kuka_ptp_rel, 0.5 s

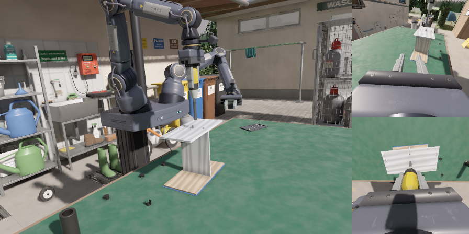R joints -8 21 0 93 -21 70 10, 466 -212 360, 0 0 -100, 10 -100 0, 33. L joints 62 58 38 112 44 41 30, 439 147 207, 34 -92 -19, -94 -35 0, 32. Torso joints 595. Base. Camera 929 -908 436, -61 76 -23, 79 61 -7

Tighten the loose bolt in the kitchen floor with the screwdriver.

R: PTP_REL {A1 0.24, A2 -5.21, A3 -0.35, A4 9.98, A5 -0.65, A6 -4.60, A7 1.32}
R: GRIP(0.0)
L: PTP_REL {A1 -0.10, A2 0.06, A3 -0.05, A4 -0.14, A5 -0.02, A6 0.03, A7 0.09}
